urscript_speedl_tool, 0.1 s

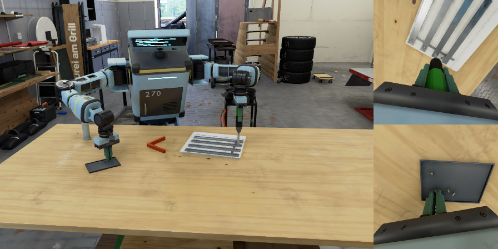R -392 666 1323, 0 100 0, -70 0 -71, 4. L 258 513 1457, 0 100 -1, -3 1 100, 33. Base. Camera 681, -1 35 94, 100 2 0

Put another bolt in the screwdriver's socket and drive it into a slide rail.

speedl(in_tool([0.000, 0.000, 0.000, 0.00, 0.00, 0.00]), a=5) # right
rq_move(239) # right
speedl(in_tool([0.000, 0.000, 0.000, 0.00, 0.00, 0.00]), a=5) # left
rq_move(255) # left
set_base([0.000, 0.000, 0.00])
